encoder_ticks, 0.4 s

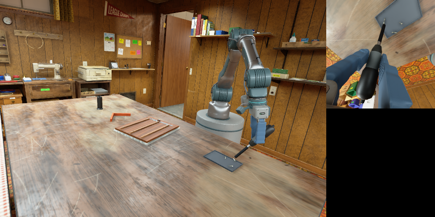R joints -43 28 94 12 57 -94, 419 420 905, -11 13 -99, -76 -65 0, 30. Torso joints 54. Base. Camera 1193 682 1213, -64 -71 -28, -75 66 7
1559,2370,3118,2183,2702,978,30,54,0,0,2048

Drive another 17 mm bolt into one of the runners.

1562,2397,3129,2200,2676,919,21,54,0,0,2048
